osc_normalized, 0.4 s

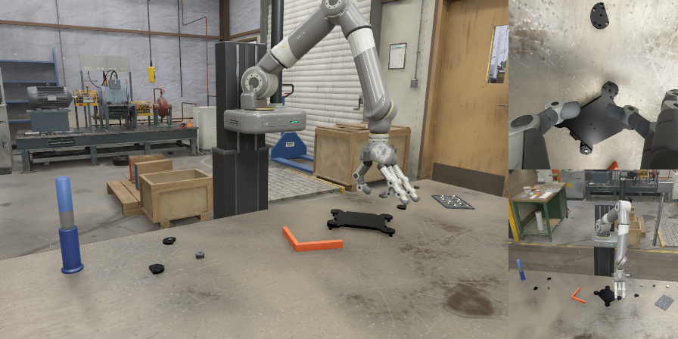R 515 175 75, 4 0 -100, 99 10 4, 41, tips 0 -33 158, 30 122 159, 0 31 160, -30 125 157. Base. Camera 1325 -763 426, -84 49 -22, 50 86 0

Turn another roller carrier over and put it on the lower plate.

[-0.032, 0.543, -0.062, 0.008, -0.007, 0.432, 0.47, 0.000, 0.000, 0.000, 0.000, 0.000, 0.000, 0.000, 0.000, 0.000, 0.000, 0.000, 0.000, 0.000, 0.000, 0.000]
